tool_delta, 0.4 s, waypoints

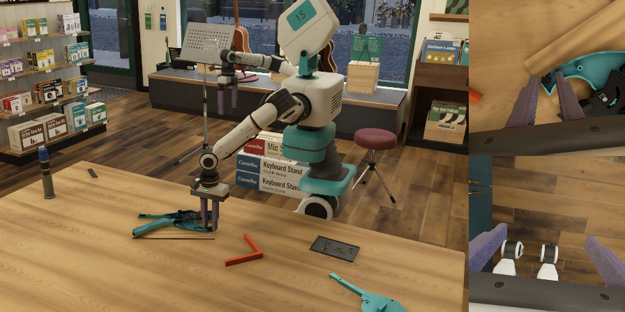R -25 621 2170, 0 100 0, 45 0 89, 128. L -77 836 1407, 0 100 0, -91 0 42, 28. Base. Camera 868, 0 37 93, 100 -1 0

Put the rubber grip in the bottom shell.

L501501496500500500494
